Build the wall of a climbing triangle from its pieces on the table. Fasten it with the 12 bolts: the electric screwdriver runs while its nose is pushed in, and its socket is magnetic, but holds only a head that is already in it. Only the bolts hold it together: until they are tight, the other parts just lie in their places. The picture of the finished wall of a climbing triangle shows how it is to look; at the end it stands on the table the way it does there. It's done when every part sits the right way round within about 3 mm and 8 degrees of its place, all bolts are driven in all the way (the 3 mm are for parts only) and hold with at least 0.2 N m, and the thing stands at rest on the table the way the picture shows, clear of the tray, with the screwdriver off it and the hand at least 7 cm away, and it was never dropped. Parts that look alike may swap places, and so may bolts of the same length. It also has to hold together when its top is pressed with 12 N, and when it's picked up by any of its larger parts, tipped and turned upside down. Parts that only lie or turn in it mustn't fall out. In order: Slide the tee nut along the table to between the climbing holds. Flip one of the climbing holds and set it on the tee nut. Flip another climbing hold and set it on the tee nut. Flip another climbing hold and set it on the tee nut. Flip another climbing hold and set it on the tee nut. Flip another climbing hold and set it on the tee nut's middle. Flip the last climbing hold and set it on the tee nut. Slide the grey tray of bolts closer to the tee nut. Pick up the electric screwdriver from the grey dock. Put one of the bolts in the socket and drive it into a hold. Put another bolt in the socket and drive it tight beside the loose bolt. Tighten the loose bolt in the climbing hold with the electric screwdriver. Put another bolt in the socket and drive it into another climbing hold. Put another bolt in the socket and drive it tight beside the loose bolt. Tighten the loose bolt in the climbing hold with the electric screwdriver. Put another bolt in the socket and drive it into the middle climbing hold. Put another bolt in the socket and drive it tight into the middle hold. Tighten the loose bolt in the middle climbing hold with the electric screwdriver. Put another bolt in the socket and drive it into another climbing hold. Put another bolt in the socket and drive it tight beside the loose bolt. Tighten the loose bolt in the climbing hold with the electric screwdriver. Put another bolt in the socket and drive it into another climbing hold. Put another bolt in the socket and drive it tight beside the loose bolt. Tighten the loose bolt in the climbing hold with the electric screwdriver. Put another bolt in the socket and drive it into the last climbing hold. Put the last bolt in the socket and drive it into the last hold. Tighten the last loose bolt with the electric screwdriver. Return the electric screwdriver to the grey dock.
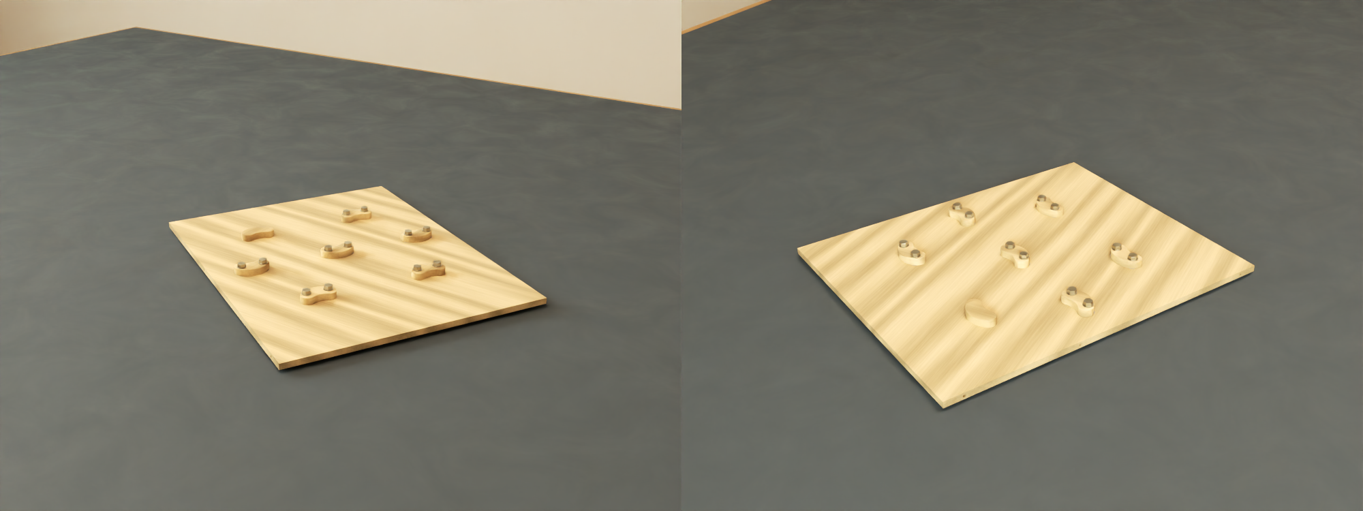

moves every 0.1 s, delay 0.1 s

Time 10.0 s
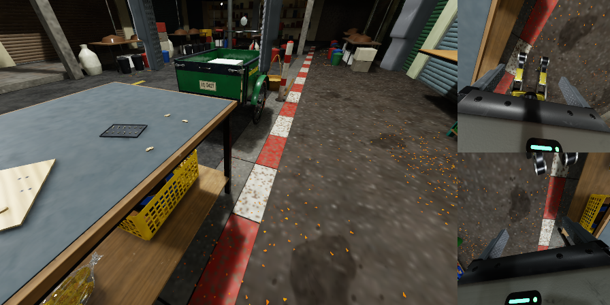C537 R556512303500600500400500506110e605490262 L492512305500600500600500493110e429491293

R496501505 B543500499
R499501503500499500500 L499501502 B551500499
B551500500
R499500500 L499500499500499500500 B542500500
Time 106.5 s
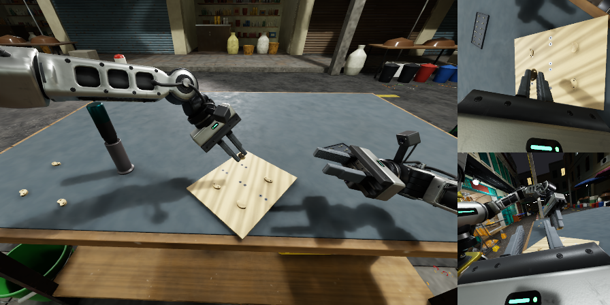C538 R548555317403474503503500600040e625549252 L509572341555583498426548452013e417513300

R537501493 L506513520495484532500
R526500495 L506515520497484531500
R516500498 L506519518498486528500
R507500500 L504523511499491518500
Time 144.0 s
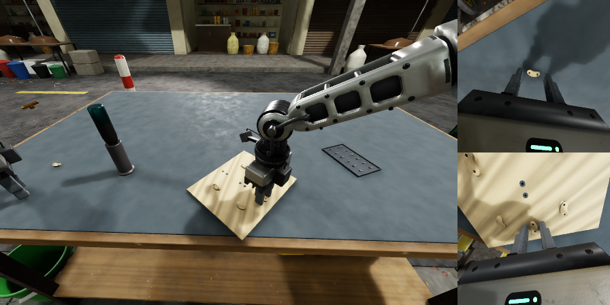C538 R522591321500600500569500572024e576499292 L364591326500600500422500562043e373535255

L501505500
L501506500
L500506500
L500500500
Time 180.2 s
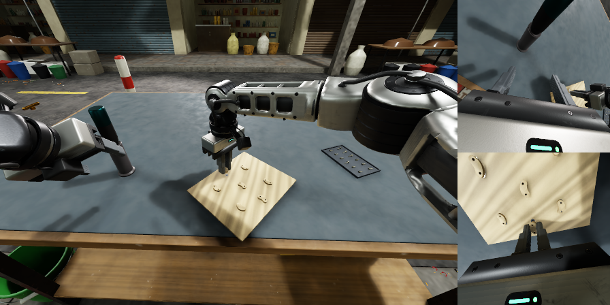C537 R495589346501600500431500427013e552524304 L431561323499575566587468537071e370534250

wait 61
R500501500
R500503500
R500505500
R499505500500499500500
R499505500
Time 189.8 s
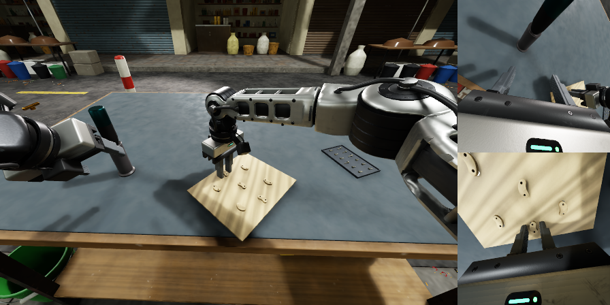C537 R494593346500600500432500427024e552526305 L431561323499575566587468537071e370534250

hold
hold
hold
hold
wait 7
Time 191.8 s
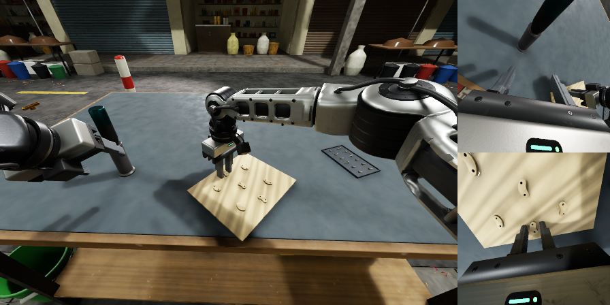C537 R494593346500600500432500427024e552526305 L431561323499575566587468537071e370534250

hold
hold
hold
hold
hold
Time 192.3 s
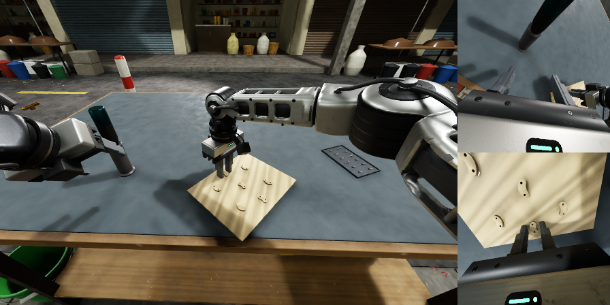C537 R494593346500600500432500427024e552526305 L431561323499575566587468537071e370534250

hold
hold
hold
hold
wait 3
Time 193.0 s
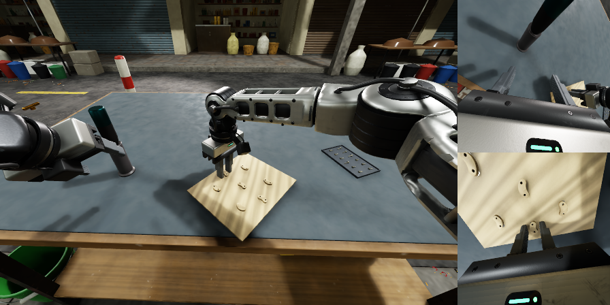C537 R494593346500600500432500427024e552526305 L431561323499575566587468537071e370534250

hold
hold
hold
hold
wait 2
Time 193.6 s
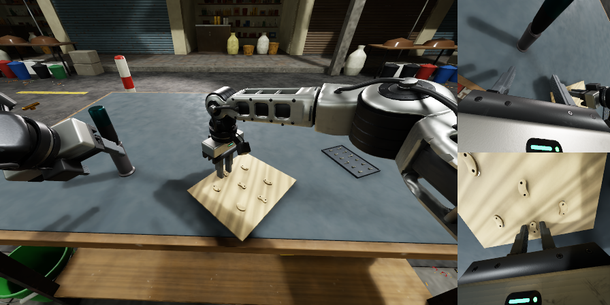C537 R494593346500600500432500427024e552526305 L431561323499575566587468537071e370534250

hold
hold
hold
hold
hold
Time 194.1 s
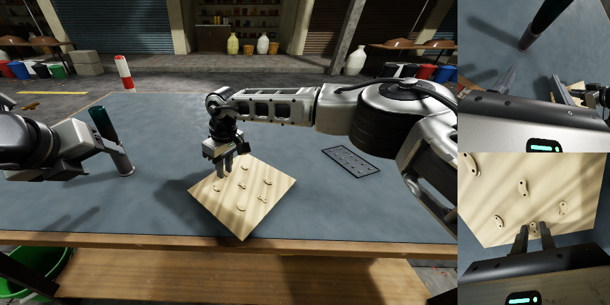C537 R494593346500600500432500427024e552526305 L431561323499575566587468537071e370534250

hold
hold
hold
hold
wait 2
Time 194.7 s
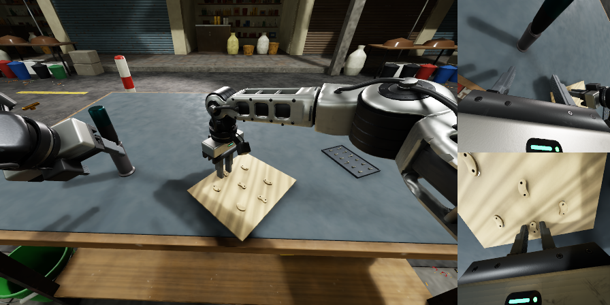C537 R494593346500600500432500427024e552526305 L431561323499575566587468537071e370534250

hold
hold
hold
hold
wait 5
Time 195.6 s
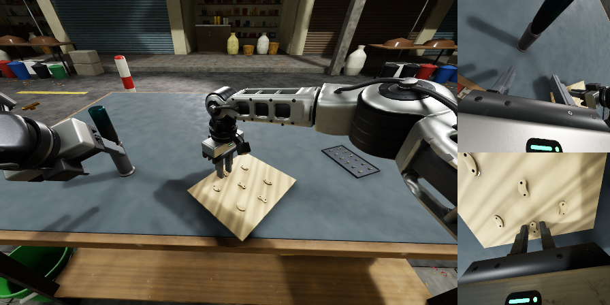C537 R494593346500600500432500427024e552526305 L431561323499575566587468537071e370534250

hold
hold
hold
hold
hold
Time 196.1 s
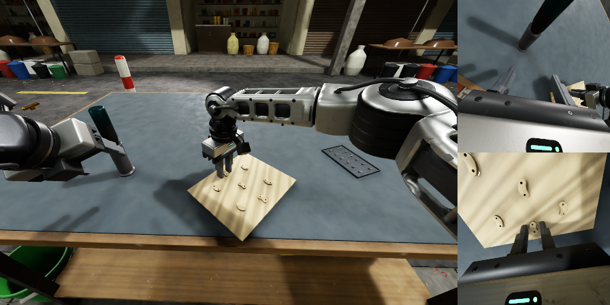C537 R494593346500600500432500427024e552526305 L431561323499575566587468537071e370534250

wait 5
R500497500
R500493500
R495490505503500503500
R487490513507500507500
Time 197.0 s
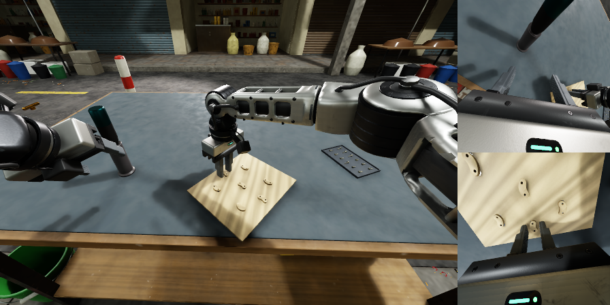C537 R494591346500600500432500427024e552526304 L431561323499575566587468537071e370534250

R479493521510500511500
R474497526512500513500
R477500523512500512500
R483500517509500509500
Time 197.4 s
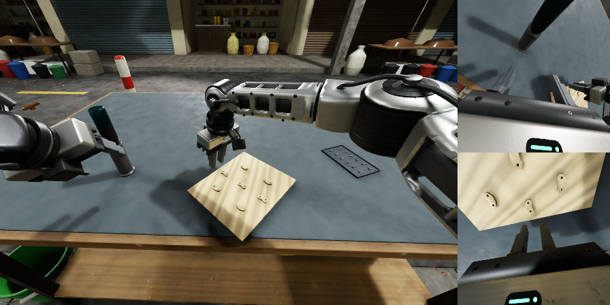C537 R486588354486598513432500427024e551526305 L431561323499575566587468537071e370534250

R490499510505500505500
R495500504502500502500
hold
hold
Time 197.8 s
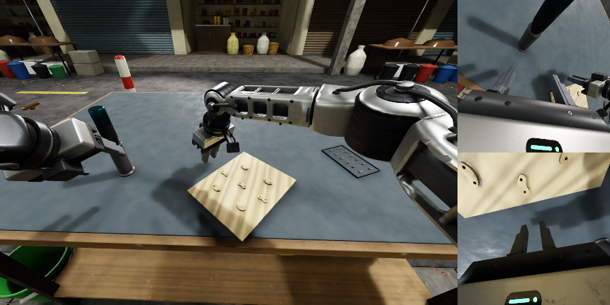C537 R481588359478595521432501427024e551528305 L431561323499575566587468537071e370534250

hold
hold
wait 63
R500496500 L496500504500502504500
R500491500 L492500509501504509500
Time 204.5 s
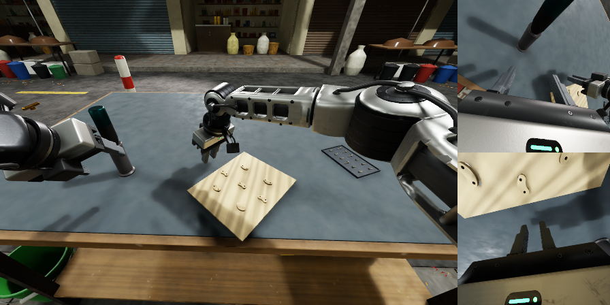C537 R481588359478595521432501427024e551528305 L430561323499575566587468537071e370534250

R503482501499503500500 L486502516502507515500
R508475501498506501540 L482502520502510520500
R520478501496516503540 L482502519501509519500
R532487500492527504540 L487501515501506515500
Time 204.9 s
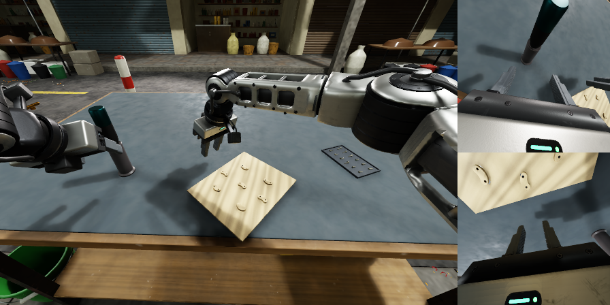C537 R484580359478595521427498432051e552524304 L424562330490572568596490526071e371535253

R540494501490534505540 L493501509500503509500
R541498501490535505534
R542500501491535504500
R541501501491536504500e525493494 L500499500
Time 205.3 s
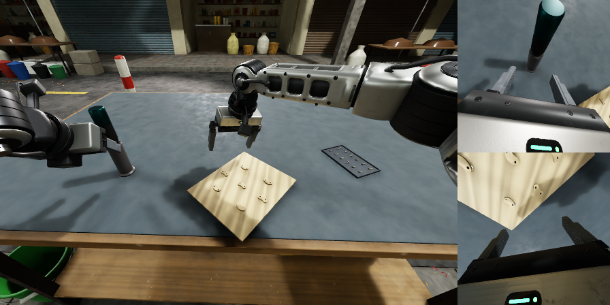C537 R501578360481597518404486476110e564521303 L421562333484571569598500522071e371536255

R541500501491536504500
R541499501491535503500
R542500500492535503500
R541500500492536503500
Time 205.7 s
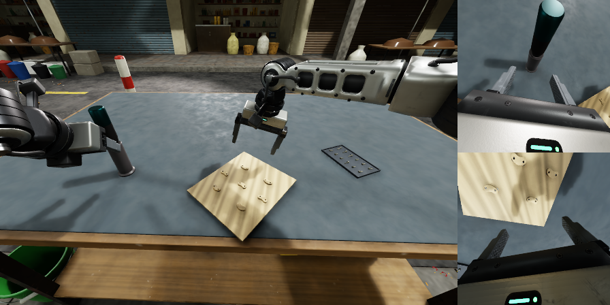C537 R518577360485598514406481530110e575519300 L421562333484571569598500522071e371535255

R541500501492536502500
R542500502493536502500
R542501501494536502500
R541501500494536502500
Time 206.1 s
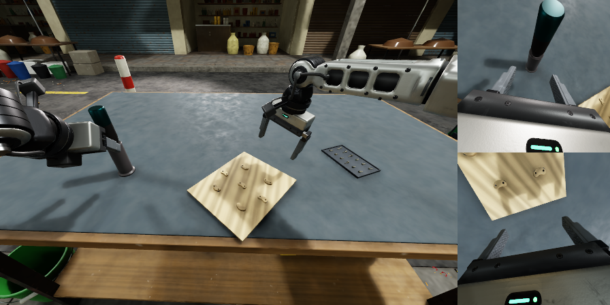C537 R536578361488599512436484575110e584518297 L421562333484571569598500522071e371535255

R541500501493536501500e513496492
R542500502494536501500
R541499502495536501500
R541499501495537500500
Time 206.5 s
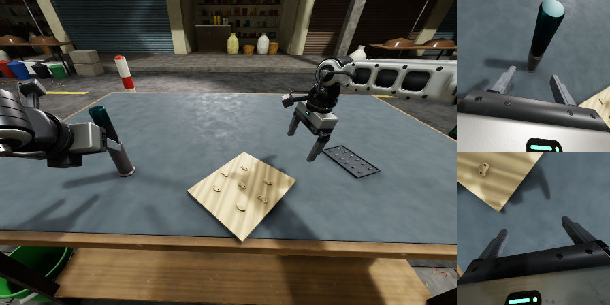C537 R554578361491599508485491598110e591517293 L421562333484571569598500522071e371536255

R541498501495537500500
R541499500495536500500
R542500501496536499500
R541500502496536499500
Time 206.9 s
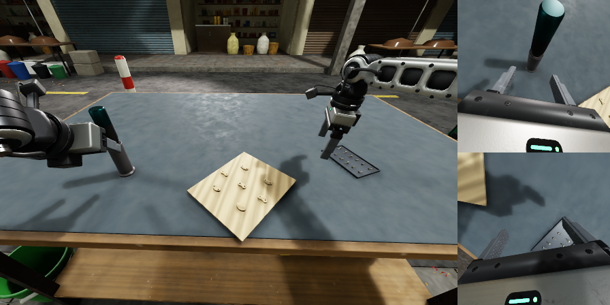C537 R572577362495600505539498592110e595517290 L421562333484571569598500522071e371536255

R540500502496536499500
R540501502497536499500
R538505502497535498500e497502502
R536511501497532498500
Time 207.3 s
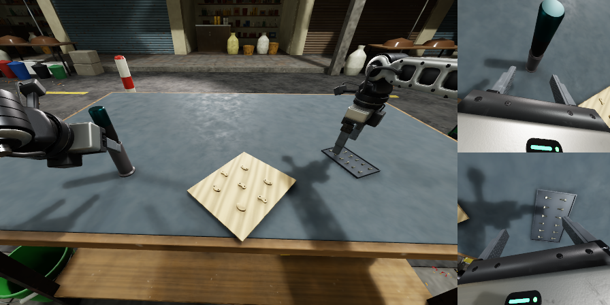C537 R589578363498600502581501559110e596519290 L421562333484571569598500522071e371536255

R525519501499522498500
R514526500500512499500
R505524500500504499500
R501516500
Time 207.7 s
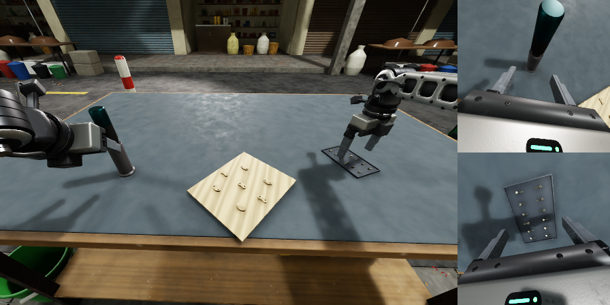C537 R598586363500600500594500533110e596523291 L421562333484571569598500522071e371536255

R500507501
R500503500500500500500
hold
hold
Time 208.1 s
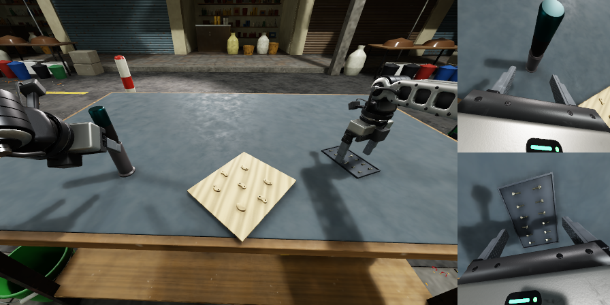C537 R598590363500600500594500533110e596525292 L421562333484571569598500522071e371536255

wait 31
R500501502 L500500501
R500503504 L499501505
R499507505 L498502511
R499510506 L497504517
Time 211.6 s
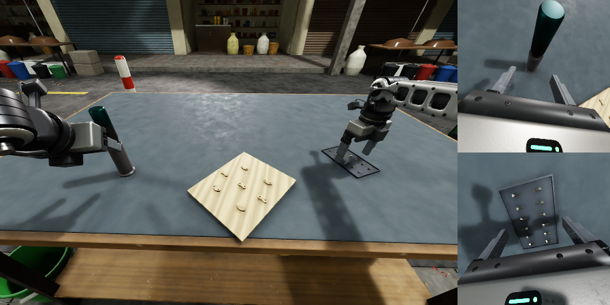C537 R598590364500600500594500534110e595526292 L421562335484571569598500522071e371536256

R500510504 L497504521
R500508502 L497504524
R500505500 L497503524501501500500
L496502522
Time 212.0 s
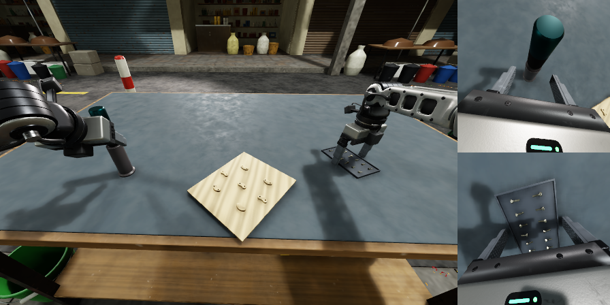C537 R598594365500600500594500534110e592528294 L420564344484571569598500522071e373537260

R501500500 L496500518500500500500
L497500515
L497500513
L497500509
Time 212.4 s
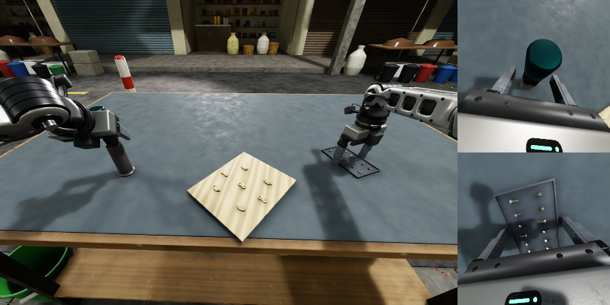C537 R598594365500600500594500534110e592529294 L418564352485571569598500522071e375538264

hold
L499499501
hold
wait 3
R500500500500499500460 L500500500500500500460
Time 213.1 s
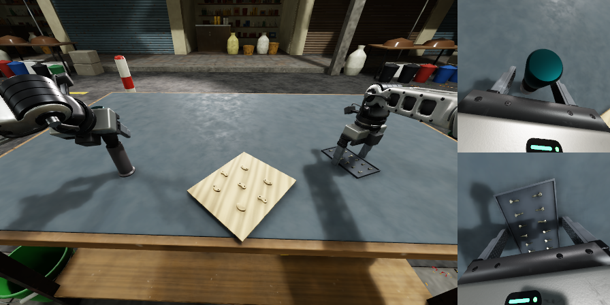C537 R598594365500600500594500534110e592529294 L417564353485571569598500522071e375538265

R500500500500499500460 L500500500500500500460
R500500500500500500460 L500500500500500500460
R500500500500500500490 L501500500500500500465
R500500500500500500490
R500500500500500500490
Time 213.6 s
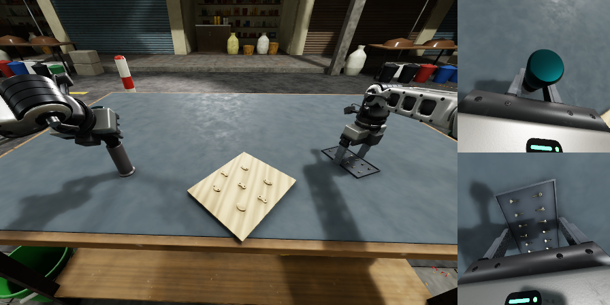C537 R598594365500600500594500534096e592529294 L417564353484571569598500522035e375538265

R500499500 L501499500
R499498500 L501497500
R499495500 L501491500
R499491500 L501484500
R497489493 L500477500
R492490481 L499470500
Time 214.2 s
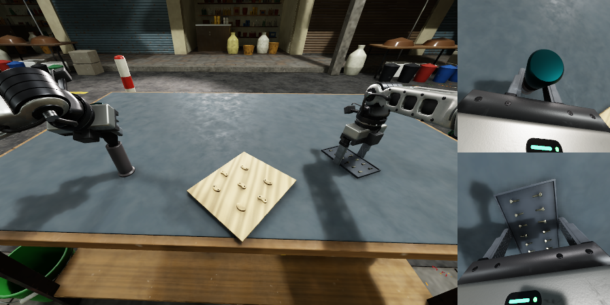C537 R598594365500600499594500534096e592528294 L417561353485571569598500522035e375538266

R487491471 L499464499
R484493466 L499461498
R483495466 L499461498
R484496465 L501460499
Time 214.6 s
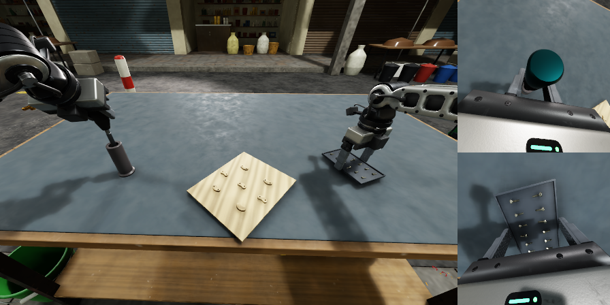C537 R593592355501600500594499534096e604522285 L417547353485571569598500522035e377535269

R484496466 L508464499500503500500
R484497465 L521471496498507500500e509486514
R483498465e516502479 L534480492497511500500
R483497466 L543490489497514500500
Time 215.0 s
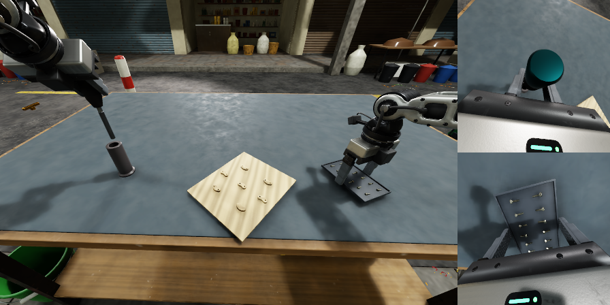C537 R587592340501600500594499534096e612519274 L421533353488572568599500517035e380529275

R484497466 L548497488497517500500
R484496466 L550497488498517500500
R487498470 L551496488498517499500
R491501479 L551497489499517499500
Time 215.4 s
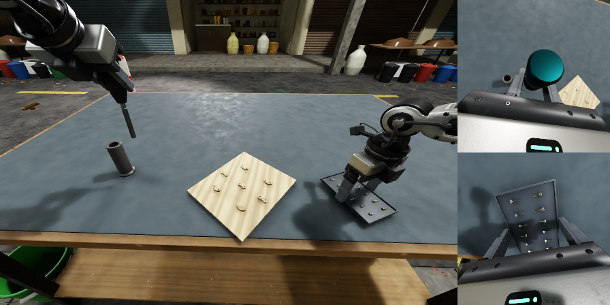C537 R580592325500600500594499534096e618520266 L441530348504575566600501494035e386527282

R495503489 L550498490500517499500
R498503496 L550498490501517499500
R499501499 L550497490501518499500
R500500500 L549496490502518499500e519496515
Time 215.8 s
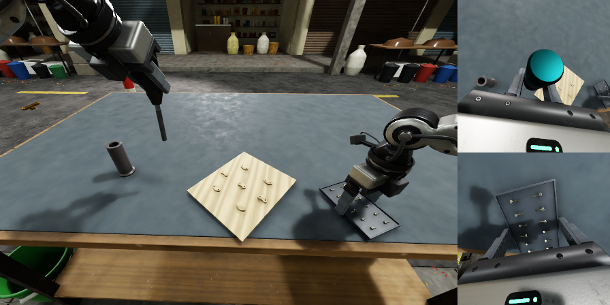C537 R577594319500600500594500534096e620521263 L463529344521575562595500469035e394526290

L547496489503516498500
L545497489504515498500
R500499499500500500514 L537498491503513498500
L525498494502509498500
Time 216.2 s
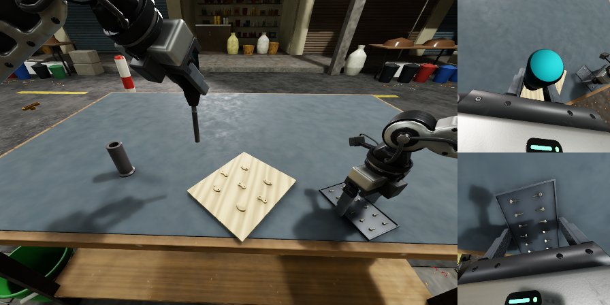C537 R577594319500600500594500534096e620522264 L484528340537572558585500447035e402525297

L513498496501505499500
hold
hold
R500501500
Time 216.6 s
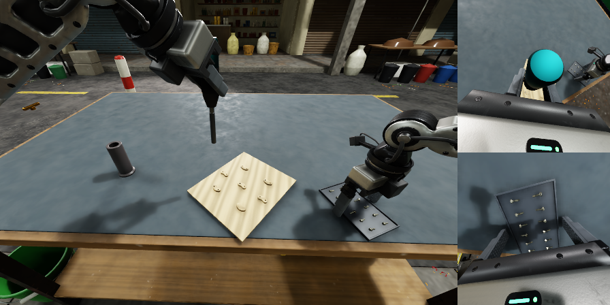C537 R577594319500600500594500534110e620522263 L491528338543571556579500439035e406525299

hold
L500499500
hold
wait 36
R500498500
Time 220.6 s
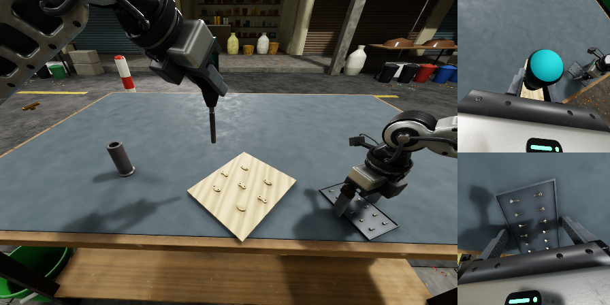C537 R577594319500600500594500534110e620522264 L491528338543571556579500439035e406525299

R500495499
R499490499500503500500
R498485499500510500500e499492498
R497484498500519500460
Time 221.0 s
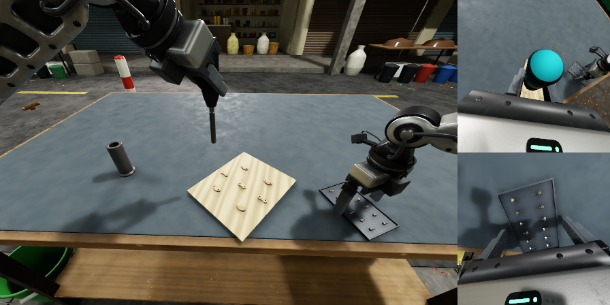C537 R577591319500600500595500531110e620521263 L491528338543571556579500439035e406525299

R496490496500529500460
R495496495500535500460
R495499495500536500460
R495500495500536500460e499496500
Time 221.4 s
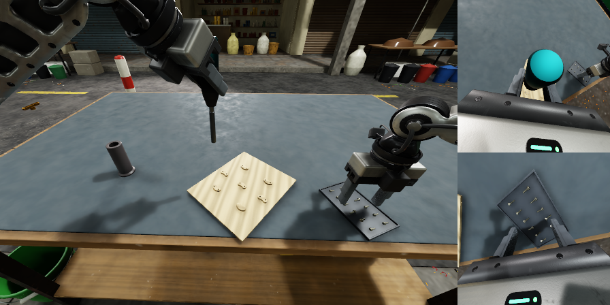C537 R575587317500600500599500488052e620519262 L491527338543571556579500439035e406525299

R495501495500537500472
R494502495500537500500
R494502495500537500500e501507500
R494502495500536500500
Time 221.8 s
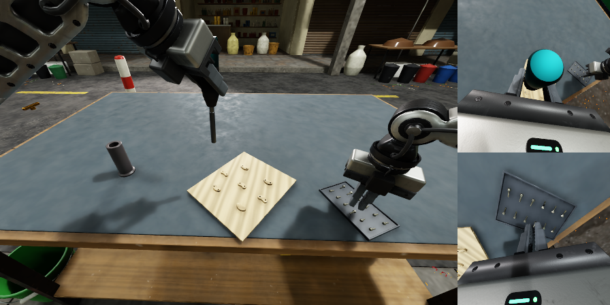C537 R573588315500600500578500438007e620518262 L491527338543571556579500439035e406525299

R495503495500535500500
R496503496500529500500
R497505498500518500500
R498504499500508500500
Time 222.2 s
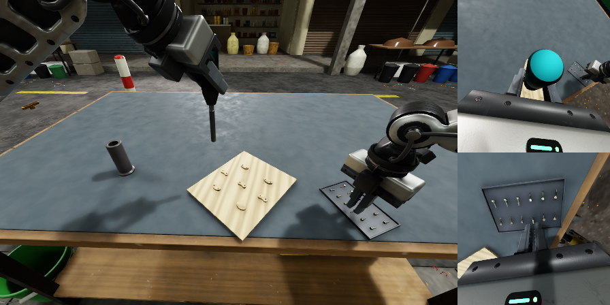C538 R574588312501600500542500409007e622519260 L494526337543571556579500439035e408524299

hold
hold
R500501500
hold
hold
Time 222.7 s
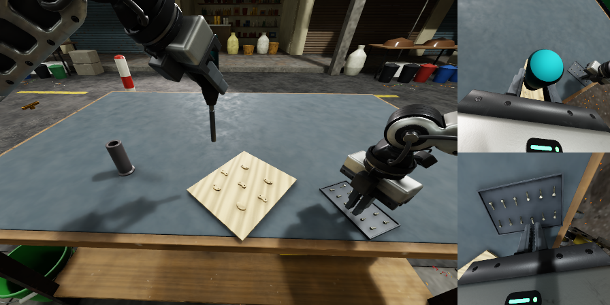C538 R573589312501600500538500408007e622519261 L494526337543571556579500439035e408524299

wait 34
R500501500500502500500
R501503500500504500500
R501505501500505500500
R501505501500504500500
